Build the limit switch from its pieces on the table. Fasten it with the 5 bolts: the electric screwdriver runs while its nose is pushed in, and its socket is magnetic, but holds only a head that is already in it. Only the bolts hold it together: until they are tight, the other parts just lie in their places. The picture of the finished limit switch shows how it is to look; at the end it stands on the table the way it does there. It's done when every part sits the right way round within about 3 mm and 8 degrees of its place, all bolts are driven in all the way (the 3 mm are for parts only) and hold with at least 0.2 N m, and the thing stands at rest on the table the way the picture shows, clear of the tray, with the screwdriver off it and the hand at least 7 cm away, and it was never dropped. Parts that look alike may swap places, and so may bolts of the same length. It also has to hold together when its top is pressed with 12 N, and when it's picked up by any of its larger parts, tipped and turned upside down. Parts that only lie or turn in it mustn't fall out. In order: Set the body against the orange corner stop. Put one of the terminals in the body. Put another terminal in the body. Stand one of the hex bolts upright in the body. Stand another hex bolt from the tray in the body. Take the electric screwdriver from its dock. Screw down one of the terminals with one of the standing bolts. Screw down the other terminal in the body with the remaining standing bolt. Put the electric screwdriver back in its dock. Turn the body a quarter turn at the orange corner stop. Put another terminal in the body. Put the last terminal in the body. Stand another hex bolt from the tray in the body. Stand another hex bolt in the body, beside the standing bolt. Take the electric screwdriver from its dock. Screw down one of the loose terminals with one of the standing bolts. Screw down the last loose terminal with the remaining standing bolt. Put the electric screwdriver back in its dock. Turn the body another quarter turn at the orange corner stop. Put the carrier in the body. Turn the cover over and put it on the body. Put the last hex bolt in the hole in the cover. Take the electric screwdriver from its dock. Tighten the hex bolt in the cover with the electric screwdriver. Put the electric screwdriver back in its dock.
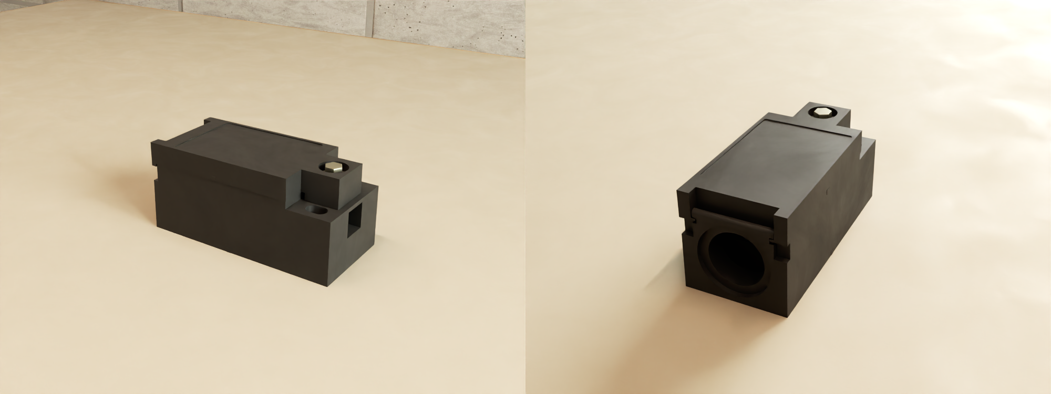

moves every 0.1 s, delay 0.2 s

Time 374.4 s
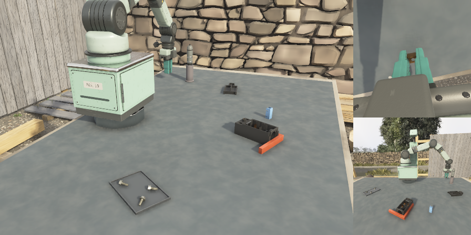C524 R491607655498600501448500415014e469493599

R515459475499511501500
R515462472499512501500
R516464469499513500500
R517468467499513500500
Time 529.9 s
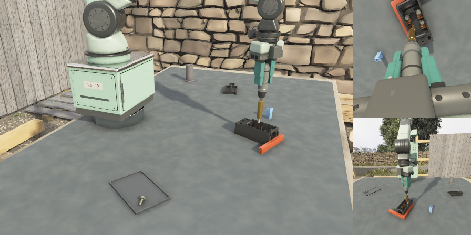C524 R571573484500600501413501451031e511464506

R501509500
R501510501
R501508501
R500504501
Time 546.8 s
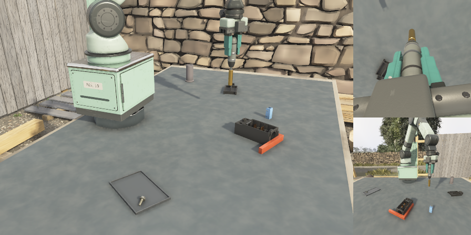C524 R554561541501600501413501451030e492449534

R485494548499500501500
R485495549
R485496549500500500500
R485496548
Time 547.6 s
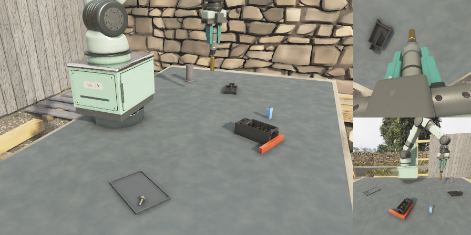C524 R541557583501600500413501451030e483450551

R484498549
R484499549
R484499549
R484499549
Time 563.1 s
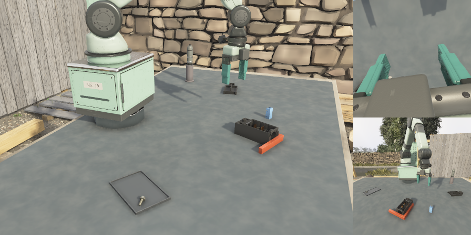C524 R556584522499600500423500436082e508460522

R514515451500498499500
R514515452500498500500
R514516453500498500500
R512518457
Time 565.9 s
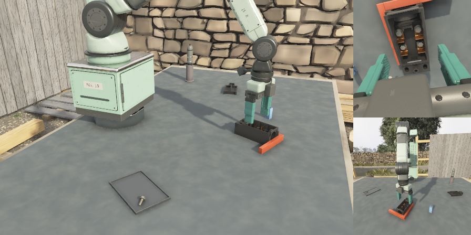C524 R568603481499600500427500432082e520480496

R500515500
R500514500
R500512500
R500510500
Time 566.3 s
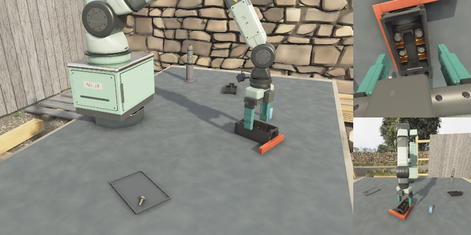C524 R568609481500600500427500432082e522484496

R500506500
R500503500
hold
hold
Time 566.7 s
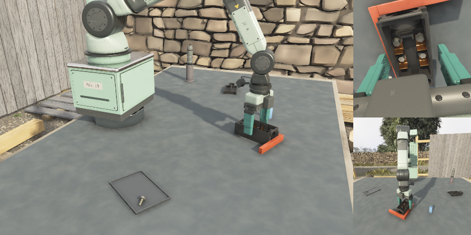C524 R568613481500600500427500432082e523487495

R500500500500500500460
R500500500500500500460
R500500500500500500460
hold
R500500500500499500460
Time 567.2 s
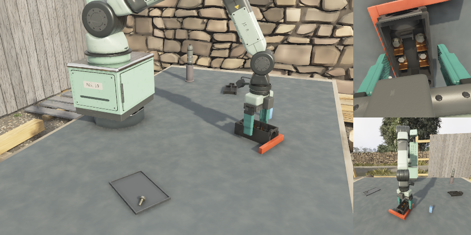C524 R568613481500600500427500432074e524487495

R500500500500500500490
R500500500500500500490
R500500500500500500490
hold
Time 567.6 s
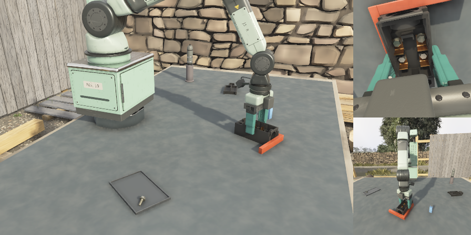C524 R568613481500600499427500432060e524487495

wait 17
R500498500
R500492500
R500485500
R500477500
R499474499500504500500
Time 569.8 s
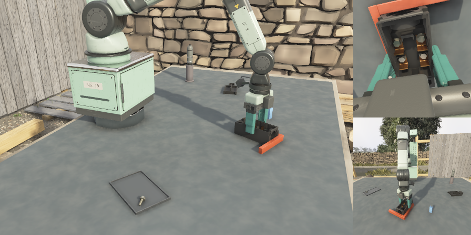C524 R568612481500600499427500432060e523487495

R500474497500511500500
R499477494500519500500
R498481492500528500500
R497485490500535500500
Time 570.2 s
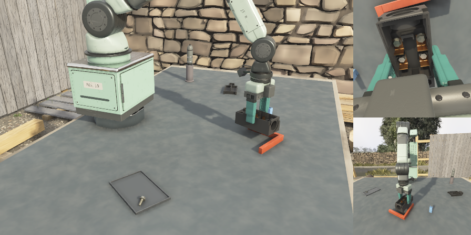C524 R568602480500600499422500437060e520479497

R497492489500539500500
R497498488500540500500
R498505489500540500500
R498511489500538500500
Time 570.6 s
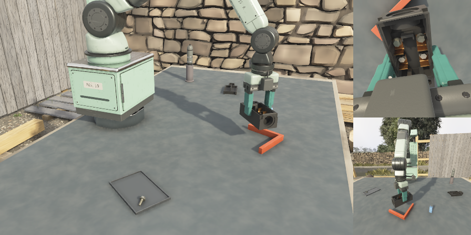C524 R567596476500600499402500482060e518476500

R497516489500538500500
R498519489500535499500
R498523491500531499500
R498523493500525500500
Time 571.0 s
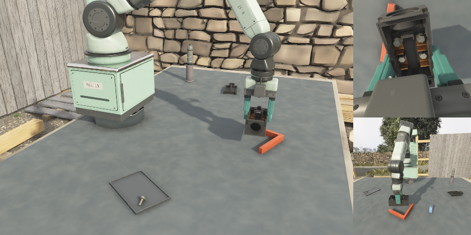C524 R566600471500600500408500540060e522480502

R499518495500517500500
R500511497500509500500
hold
hold
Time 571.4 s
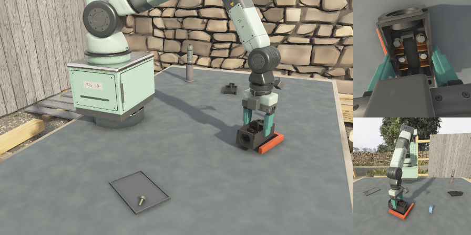C524 R566609468500600500429500571060e525488502

hold
R499500500
hold
hold
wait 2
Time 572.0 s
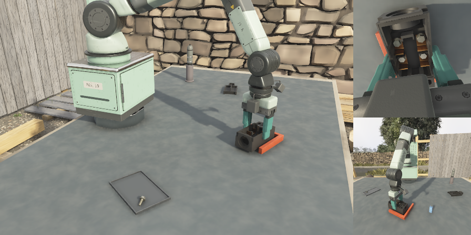C524 R565611468500600500431500573060e526489502

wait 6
R502500500
R505502500
R506503501
R507503501500501500500
R507502500
R506501500
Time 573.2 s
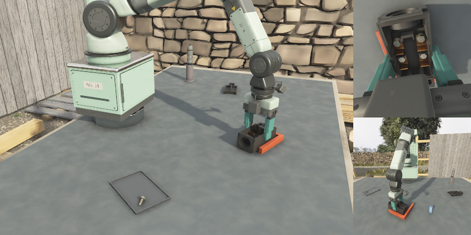C524 R567612468500600500431500573060e526491502

R504501501
R502501500
R502500500
R502500500500500500518
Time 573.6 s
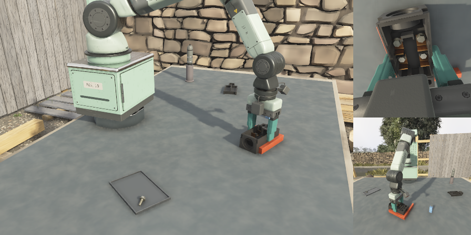C524 R569613468499600500432500573060e527493502

hold
R502500500500500499500
R501501500
hold
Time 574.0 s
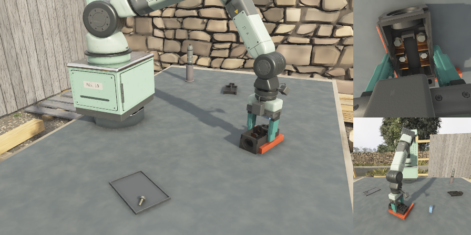C524 R570613468499600500432499573071e528493502

hold
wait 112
R500496500
R500491500
R500484500
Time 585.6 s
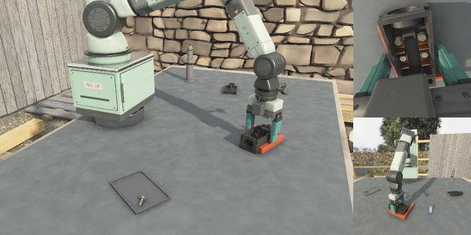C524 R570613468500600500432500573078e528493502

R500480501500499500500
R502479507498495499500
R503482515496489497460
R506484523493483495460
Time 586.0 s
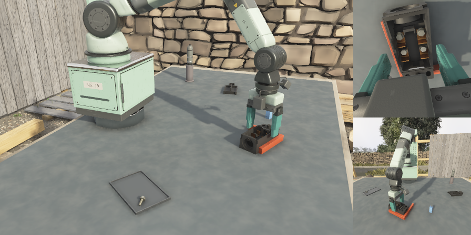C524 R570608468500600500432500573078e526489503

R507487529490479494460
R508490533488476494460
R508493534488476495500
R509495535487475496500
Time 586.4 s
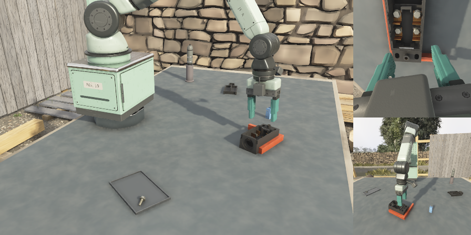C524 R572600477508599491417511554055e523480512

R509497533486476497500
R509499534485476497500
R508501533484477498500
R508502534483477499500
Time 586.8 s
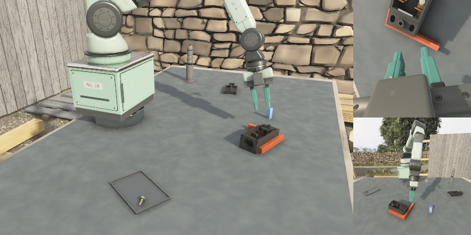C524 R576598492520595477404524517030e520477529

R508502534483478500500
R508503534482478501500
R508505535481479502500
R509508535480480502500
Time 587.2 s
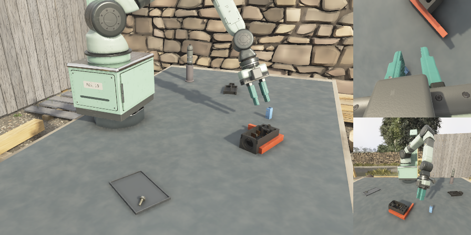C524 R579598507531588464406525478030e516483553

R509510533481481502500
R508513527483484503500
R507515518487488502500
R507515509492493501500
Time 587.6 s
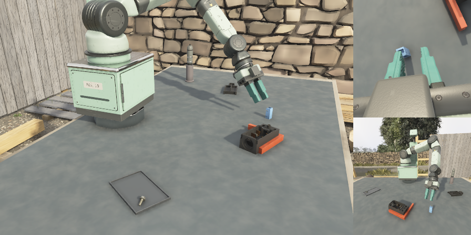C524 R583602522542577451417510445030e507500578

R505514501496497501500
R503510497
hold
hold
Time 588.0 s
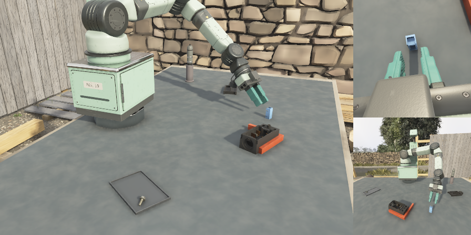C524 R586608526546571446424500435030e503513585

hold
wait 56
R501502499
R503507497
R504512495500501499500
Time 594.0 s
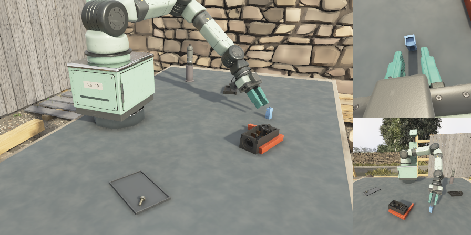C524 R586609526546571446424500435030e504514584

R505515494
R505514494501501500500
R504510495
R502506497500500500500
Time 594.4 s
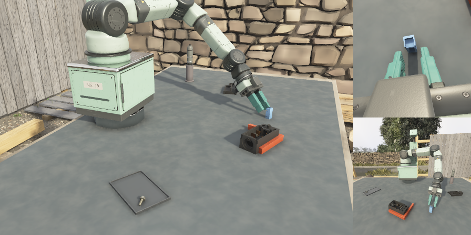C524 R588613524546570446424500436030e506518583

R501503499
hold
hold
R500500499500500500470
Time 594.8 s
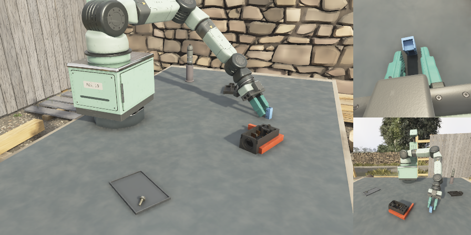C524 R589617523545571446423500436030e507521582

hold
hold
hold
hold
hold
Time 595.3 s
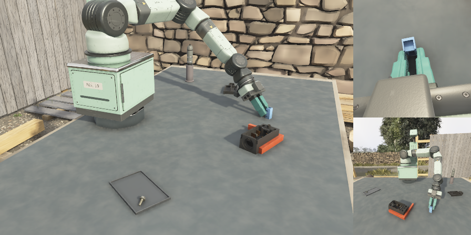C524 R589617522546571446423501436016e508521581

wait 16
R500498500
R500493500
R500488499501501501500
R498483496505504503500
R496481492510507505500
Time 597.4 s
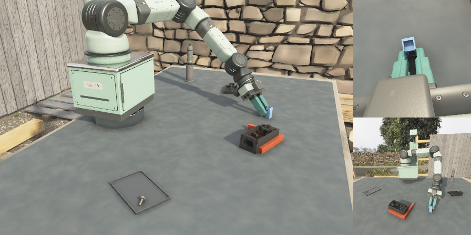C524 R589615522546571446423500436016e507520582

R494481486516512506500
R492482481521516507500
R491484478524518506500e525444424
R491485475526520504500
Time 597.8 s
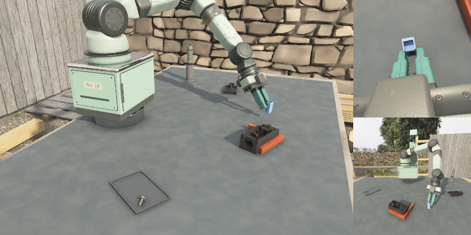C524 R587608519535580452417504445016e514503571

R492486474526520502500
R492488474526520501500
R491489472526522500500
R491491471526522500500
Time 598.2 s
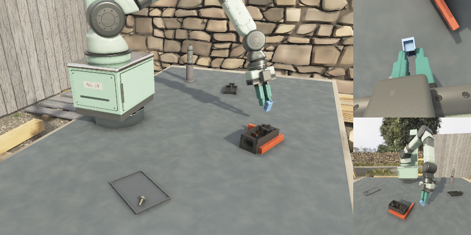C524 R583601509520595477405514474016e521483538

R491492471526522500500
R491493470526522499500
R491494469526522498500
R491496470525521498500
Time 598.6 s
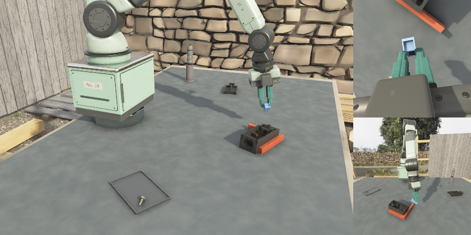C524 R580597498518598504402518507016e519476505

R490498469525521497500
R490501470525521496500
R489503469524521493500
R490506472521518492500
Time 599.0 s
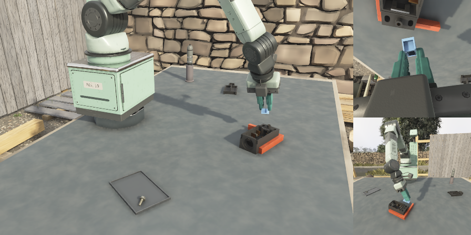C524 R576594484529589536412510547016e510478475

R492511478515514492500
R495514486510510493500
R497514494505505496500
R498513498
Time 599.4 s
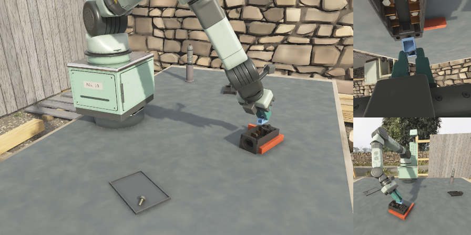C524 R572597472549571550428500570016e495489451

hold
hold
R500500500
hold
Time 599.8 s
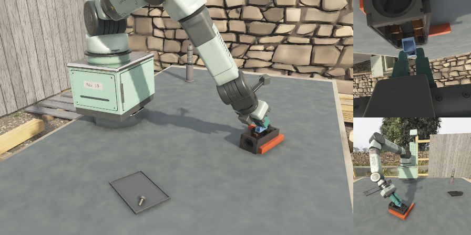C524 R571602470554567551432500573016e492496445

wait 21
R500501500
R500503499500500501500
R500505499499500502500
R500506500499500503500
R499506500
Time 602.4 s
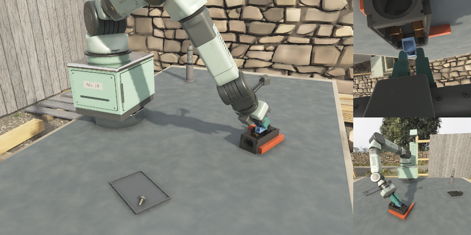C524 R571602470553568551432499573016e493496446

R499506500
R500506500
R500506501
R500506501
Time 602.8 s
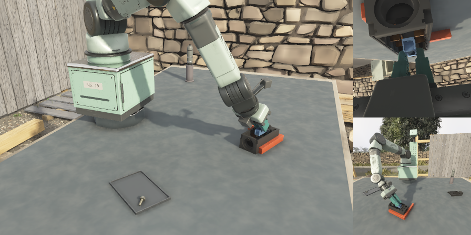C524 R571605470551570550432498573016e494497446

R500505500
R500505500
R500505500
R501503499
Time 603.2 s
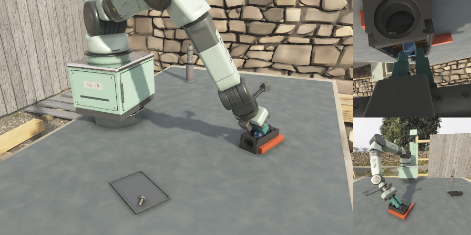C524 R571607470551569550432498573016e495499446

hold
hold
R500501500
hold
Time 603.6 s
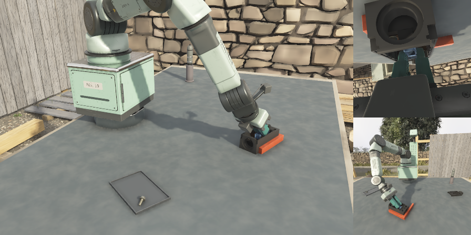C524 R571608470551570550432498573016e495500446

R500501500
R500501500
R500501500
hold
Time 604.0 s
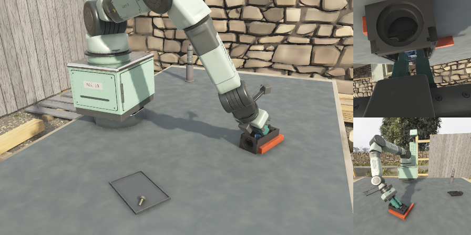C524 R571609470551570550432498573016e495501446

hold
hold
hold
hold
R500501500500500500515
R500501500500500500508
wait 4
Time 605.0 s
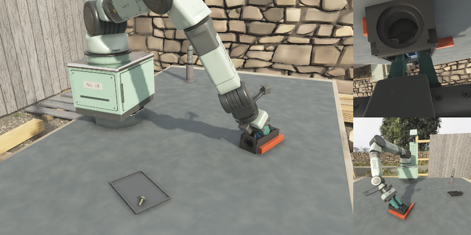C524 R571609470551570550432498573024e495501446

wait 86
R500498500
R500492500
R500485501
R499480503
R500479509498499500500
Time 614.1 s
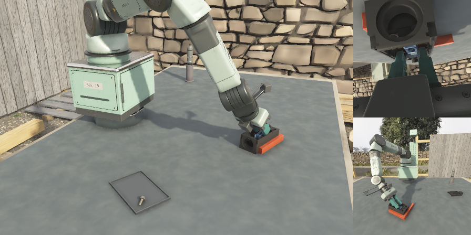C524 R571607470552570550432498573024e495500446

R500482522496498501500
R500486535494497502540
R499491544493496503540
R499493550491495504540
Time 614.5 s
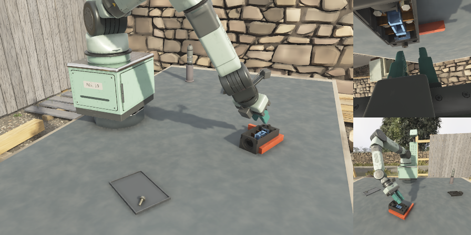C524 R571599476550572548430500572024e495491449

R499495552491495504531
R499496551491495503500
R499497551492495503500
R499498553492495504500
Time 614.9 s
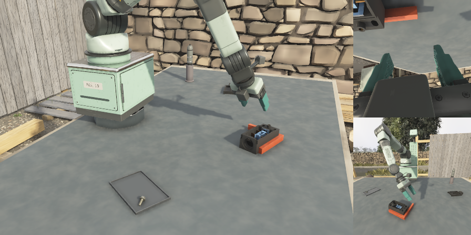C524 R570596498543580542425505566075e500482459

R499498552491495504500
R500499551491494504500
R499501550492494505500
R499501553492494505500
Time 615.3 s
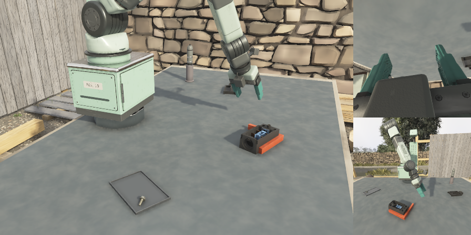C524 R570595520536587534420509559075e510476477

R499502552492495504500
R499502553492494504500
R499502551492494505500
R499502554492494505500
